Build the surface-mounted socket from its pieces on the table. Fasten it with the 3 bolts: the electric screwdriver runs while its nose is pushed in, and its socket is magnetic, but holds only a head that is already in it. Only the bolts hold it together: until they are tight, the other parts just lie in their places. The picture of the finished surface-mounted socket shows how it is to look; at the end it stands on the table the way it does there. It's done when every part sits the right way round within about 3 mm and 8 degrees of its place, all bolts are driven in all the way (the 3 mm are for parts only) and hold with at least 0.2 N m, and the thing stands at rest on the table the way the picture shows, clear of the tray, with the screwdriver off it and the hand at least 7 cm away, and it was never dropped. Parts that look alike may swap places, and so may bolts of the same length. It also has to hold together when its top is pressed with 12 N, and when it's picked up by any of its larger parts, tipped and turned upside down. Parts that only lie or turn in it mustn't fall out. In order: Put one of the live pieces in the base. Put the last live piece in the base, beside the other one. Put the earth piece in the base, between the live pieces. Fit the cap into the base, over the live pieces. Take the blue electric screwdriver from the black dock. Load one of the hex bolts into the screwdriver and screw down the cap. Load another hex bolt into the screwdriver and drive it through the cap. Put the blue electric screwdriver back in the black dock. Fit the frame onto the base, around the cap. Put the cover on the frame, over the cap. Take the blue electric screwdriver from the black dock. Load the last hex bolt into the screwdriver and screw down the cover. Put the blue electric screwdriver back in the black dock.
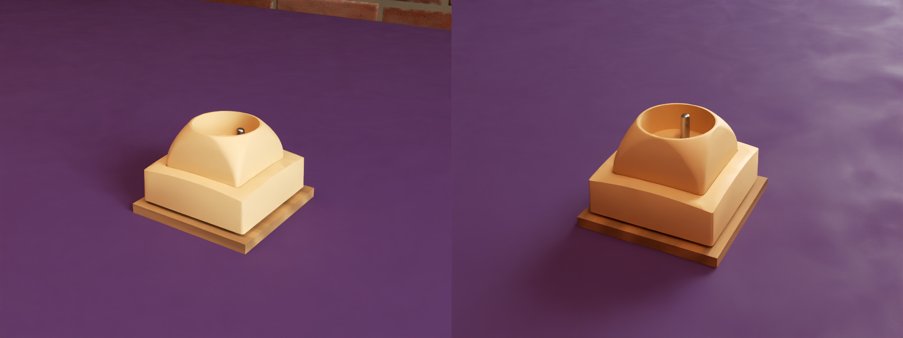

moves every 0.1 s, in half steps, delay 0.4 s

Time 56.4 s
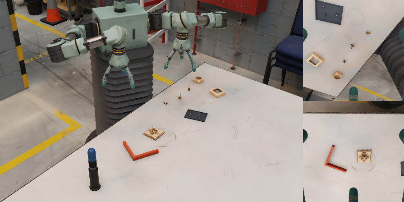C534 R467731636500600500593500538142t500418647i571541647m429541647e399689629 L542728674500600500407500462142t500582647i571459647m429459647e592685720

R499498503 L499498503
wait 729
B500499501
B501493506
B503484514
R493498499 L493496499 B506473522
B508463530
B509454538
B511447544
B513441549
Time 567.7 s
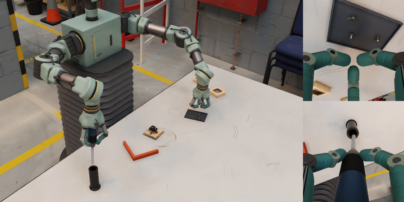C534 R448736528495600498400495505024t500479645i516510644m482510645e397681577 L572790666500597523412511453012t500514632i512493633m488493632e546709715

Rt499518491
Rt499518491
Rt499518491
Rt499518491m527484482
Rt499518491
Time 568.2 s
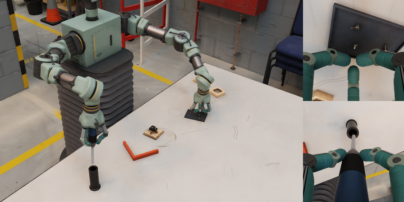C534 R448736528495600498400495505024t500479645i516510644m482510645e397681577 L573795666500597523411511455011t500513632i512493633m488493632e545713713

Rt499518491
Rt499518491
Rt499518491
Rt499518491
Rt499518491
Rt499518491
Rt499518491
Rt499518491
Rt499518491
Rt499518491
Rt499518491
Rt499518491
Rt499518491
Rt499518491i480489488
Rt499518491 L498500501500504500500
Rt499518491 L497504500500510500500
Rt499518491 L496510498499514498500
Rt499518491 L496514498499516498500
Rt499518491 L496514501499514498500
Rt499518491 L497510502500510500500
Rt499518491
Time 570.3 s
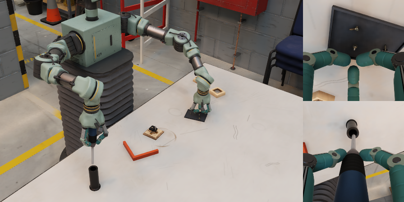C534 R448736528495600498400495505024t500479645i516509644m482510645e397681577 L573796665501597523410511458011t500513632i512493633m488493632e545713713

Rt499518491 L500500503
Rt499518491
Rt499518491
Rt499518491
Rt499518491
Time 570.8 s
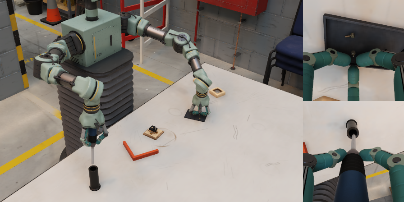C534 R448736528495600498400495505024t500479645i516509644m482510645e397681577 L572799665503597523407511465011t500513632i512493633m488493632e545715713

Rt499518491
Rt499518491
Rt499518491
Rt499518491
Rt499518491
Rt499518491
Rt499518491
Rt499518491
Rt499518491
Rt499518491i480490488
Rt499518491
Rt499518491
Rt499518491m526484482
Rt499518491
Rt499518491 L498498504
Rt499518491 L498500504497498500500
Rt499518491 L498502504
Rt499518491 L498506504
Rt499518491 L498508504
Rt499518491 L498508504
Rt499518491 L498498504
Rt499518491
Rt499518491 Lt500501501
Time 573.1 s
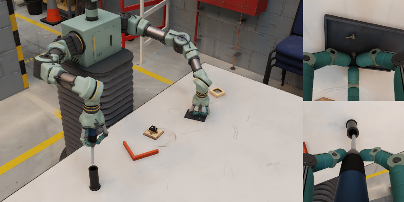C534 R448736528495600498400495505024t500479645i516510644m482510645e397681577 L572800665503598522407511464011t500513632i512493633m488493632e545715713

Rt499518491
Rt499518491
Rt498518491
Rt498518491
Rt498518491 Lt500500501i500501500m501500500
Rt498518491 Lt500495500i496503500m504502500
Rt498518491 L498502504
Rt498518491 Lt500495500i496502500m504503500
Rt498518491 L498504504t500495500i496502500m504503500
Rt498518491 Lt500501500i499501500m504503500
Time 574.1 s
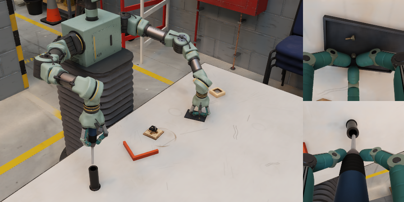C534 R448736528495600498400495505024t500479645i516510644m482510645e397681577 L572800665503598522407511464011t500513633i511493632m488493632e545716713

Rt498518491 L498504504t500501500m503502500
Rt498518491 Lt500493495i490506492m510506491
Rt498518491 Lt500485489i482510483m518510481
Rt498518491 L497506505t500481485i478513477m522512475
Rt498518491 Lt500484488i481512481m519511480
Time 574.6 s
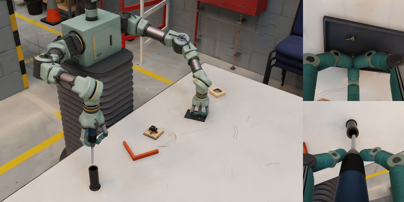C534 R447736528495600498400495505024t500479645i516510644m482510645e397681577 L572800665503598521407511464000t500508632i507496632m493496634e545716713

Rt498518491 Lt500485488i481512481m520511480
Rt498518491 Lt500485487i480512479m521512479
Rt498518491 Lt500484487m521512478
Rt498518491 Li479513478
Rt498518491 Lt500483486i479513477m522513477
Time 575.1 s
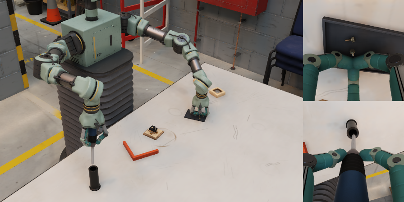C534 R448736528495600498400495505024t500479645i516510644m482510645e398681577 L572801665503598521407511464000t500505631i505496631m494497631e544716713

Rt498518491
Rt498518491
Rt498518491
Rt498518491 Le492498483
Rt498518491
Rt498518491 L499500506
Rt498518491 L498496504
Rt498518491 L498486504
Rt498518491 L498476504
Rt498518491 L498470504500500500500
Rt498518491 L498472504i478513477
Rt498518491m526483482
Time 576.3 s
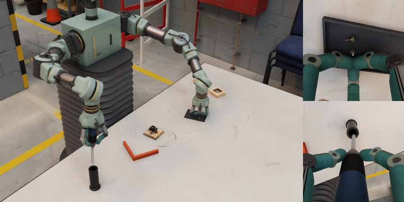C534 R448736528495600498400495505024t500479645i516510644m482510645e397680577 L572801665503598522407511464000t500505631i505496631m494497631e544715712

Rt498518491 L498490504
Rt498518491 Lt500483485m523513476
Rt498518491
Rt498518491
Rt498518491
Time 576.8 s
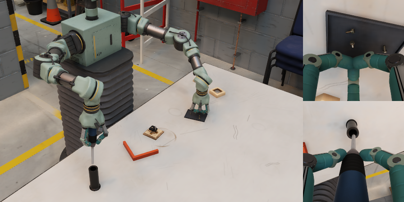C534 R448736528495600498400495505024t500479645i516510644m482510645e397680577 L572796665503598522407511464000t500505631i505496631m494497632e545711713

Rt498518491
Rt498518491
Rt498518491m526484482
Rt498518491
Rt498518491
Rt498518491
Rt498518491
Rt498518491
Rt498518491
Rt498518491
Rt498518491
Rt498518491
Rt498518491
Rt498518491
Rt498518491
Rt498518491 Lt500488489i483511482m518510482
Rt498518491 Lt500498497i495504494m506504494
Rt498518491 Lt500507501i505498500m496498500
Rt498518491 Lt500508501i507497501m494496501
Rt498518491 Li506496502
Rt498518491
Rt498518491
Rt498518491
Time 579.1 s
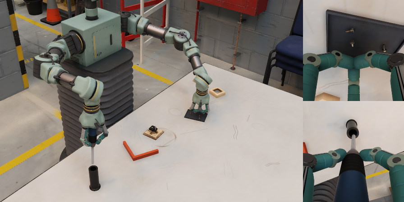C534 R448736528495600498400495505024t500479645i516510644m482510645e397680577 L572796665503598522407511464000t500508631i507497631m492496632e545711713

Rt498518491
Rt498518491
Rt498518491
Rt498518491
Rt498518491
Rt498518491
Rt498518491
Rt498518492i481490489
Rt498518492
Rt498518491
Rt498518491m527484482
Rt498518491
Rt498518491
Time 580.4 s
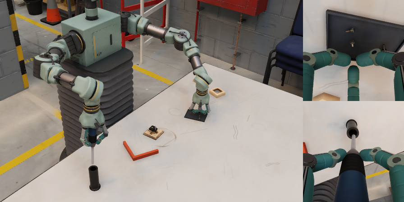C534 R448736528495600498400495505024t500479645i516510644m482510645e397680577 L572796665503598522407511464011t500513632i511493633m488493633e545711713

Rt498518491m526484482
Rt498518491
Rt498518491
Rt498518491
Rt498518491
Rt498518491
Rt498518491
Rt498518491
Rt498518491
Rt498518491
Rt498518491i481491489
Rt498518491 L498496501498498501500
Rt498518490 L499496498496496501500
Rt498518490 L498496494493492501500
Rt498518491 L499496493490488500500
Rt498518491m526484483 L498496491488488501500
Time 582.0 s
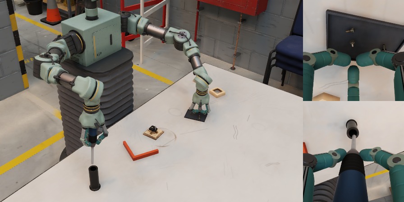C534 R448736528495600498400495505024t500479645i516509644m482510644e397680577 L572796665503598522407511464011t500513632i511493633m488493633e545711713

Rt498518491 L498498494491490502500
Rt498518491 L496498495493494501500
Rt498518491
Rt498518491m526484482
Rt498518491
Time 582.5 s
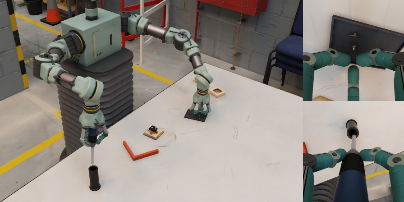C534 R448736528495600498400495505024t500479645i516510644m482510645e397680577 L572796663501599516410508457011t500513632i511493633m488493633e546712714

Rt498518491
Rt498518491
Rt498518491
Rt498518491
Rt498518491
Rt498518491
Rt498518491
Rt498518491
Rt498518491
Rt498518491
Rt498518491
Rt498518491
Rt498518491
Rt498518491
Rt498518491
Rt498518491
Rt498518491
Rt498518491
Rt498518491 L499500506
Rt498518491 L499506506
Rt498518491 L499510506
Rt498518491 L498514504
Rt498518491 L498512504
Rt498518491 L498508504
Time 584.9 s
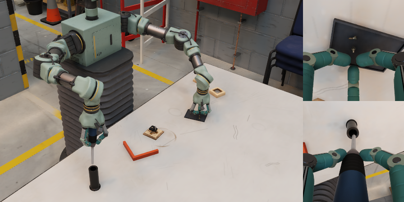C534 R448736528495600498400495505024t500479645i516510644m482510645e397680577 L572796662501599514411507456011t500513632i511493633m488493633e546712715

Rt498518491 L500502503
Rt498518491
Rt498518491
Rt498518491
Rt498518491
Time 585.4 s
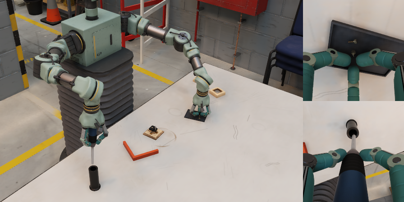C534 R448736528495600498400495505024t500479645i516510644m482510645e397680577 L572799662501599514411507456011t500513632i511493633m488493633e546714715

Rt498518491
Rt498518491
Rt498518491
Rt498518491
Rt498518491
Rt498518491
Rt498518491
Rt498518491
Rt498518491
Rt498518491m526483483
Rt498518491
Rt498518491
Rt498518491
Rt498518491
Rt498518491
Rt498518491 L498498504
Rt498518491 L498502504
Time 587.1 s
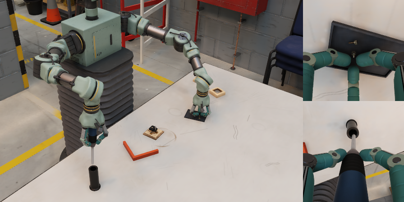C534 R448736528495600498400495505024t500479645i516510644m482510645e397680577 L572799662501599514411507456011t500513632i511493633m488493633e545714715

Rt498518491 L498504504
Rt498518491 L498506504
Rt498518491 L498508504
Rt498518491
Rt498518491 L498496504
Rt498518491
Rt498518491
Rt498518491
